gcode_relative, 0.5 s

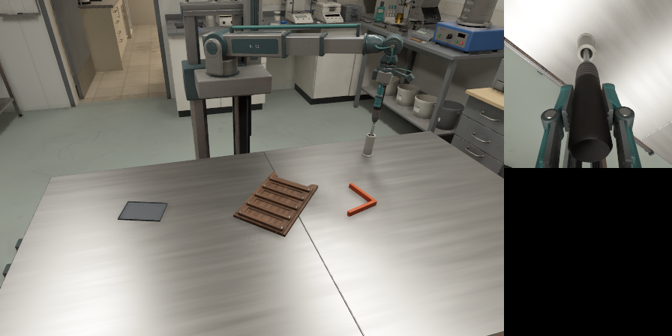R 482 579 255, 0 -2 -100, 73 -69 1, 31. Base. Camera 1616 -243 773, -81 20 -55, 24 97 0

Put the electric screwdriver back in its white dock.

G91 G1 X0.0 Y-0.4 Z-52.0 A0.0 B0.0 C0.0 S0.0
